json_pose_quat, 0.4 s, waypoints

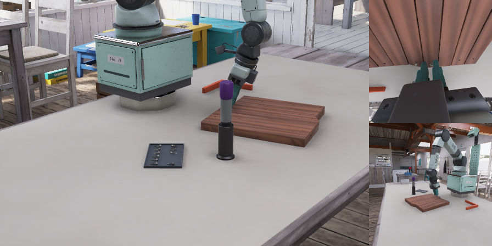R 314 46 59, -30 -14 -94, 38 -93 2, 13. Camera 1287 -1265 583, -62 70 -34, 75 66 -1
{"arm": {"position": [0.314, 0.046, 0.059], "rotation": [0.042, 0.968, 0.188, -0.163], "gripper": 0.013}}

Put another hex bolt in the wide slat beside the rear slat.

{"arm": {"position": [0.321, 0.049, 0.068], "rotation": [0.042, 0.968, 0.188, -0.164]}}
